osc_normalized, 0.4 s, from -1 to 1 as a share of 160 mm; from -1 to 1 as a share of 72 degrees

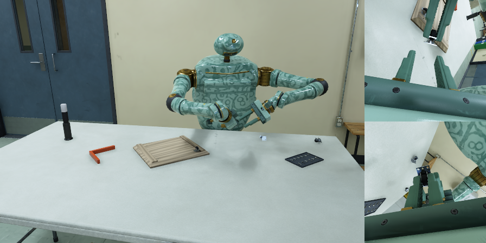R 496 -14 151, -68 56 -47, -71 -34 62, 11. L 470 32 143, 2 -85 -52, -67 -39 62, 36. Base. Camera 1797 -310 578, -95 2 -30, 3 100 -2

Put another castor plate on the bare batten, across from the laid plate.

[0.134, -0.355, -0.052, -0.162, -0.024, -0.082, 1.00, -0.035, 0.463, -0.030, 0.171, 0.233, 0.197, 0.42, 0.000, 0.000, 0.000]
